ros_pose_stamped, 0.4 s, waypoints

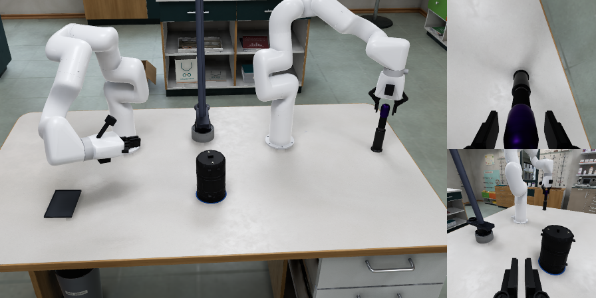R 399 -245 239, -49 85 -18, 87 50 0, 8. L 140 732 199, 1 0 -100, 42 91 0, 56. Camera 1772 -24 1119, -83 5 -56, 6 100 0
right_pose: {position: {x: 0.3987, y: -0.2452, z: 0.2394}, orientation: {x: -0.384, y: -0.665, z: -0.320, w: 0.554}}
right_gripper: {position: 0.0080}
left_pose: {position: {x: 0.1401, y: 0.7318, z: 0.1989}, orientation: {x: 0.216, y: 0.976, z: 0.002, w: 0.004}}
left_gripper: {position: 0.0558}

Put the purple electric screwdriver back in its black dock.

right_pose: {position: {x: 0.3987, y: -0.2452, z: 0.2394}, orientation: {x: -0.384, y: -0.665, z: -0.321, w: 0.555}}
right_gripper: {position: 0.0090}
left_pose: {position: {x: 0.1402, y: 0.7315, z: 0.2495}, orientation: {x: 0.216, y: 0.976, z: 0.000, w: 0.003}}
